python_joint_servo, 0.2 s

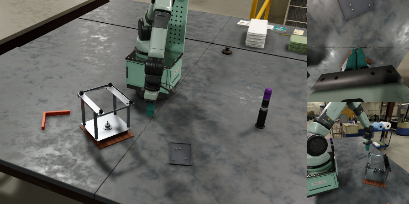R joints -36 40 -14 102 11 39 94, 451 172 184, 2 -4 -100, 98 21 1, 6. Camera 1627 648 1026, -79 -31 -53, -39 92 4
arm.servo_j([-0.625, 0.707, -0.252, 1.779, 0.196, 0.676, 1.641])
arm.gripper.move(0.006)

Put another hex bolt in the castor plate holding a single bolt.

arm.servo_j([-0.582, 0.586, -0.280, 1.869, 0.229, 0.718, 1.661])
arm.gripper.move(0.007)
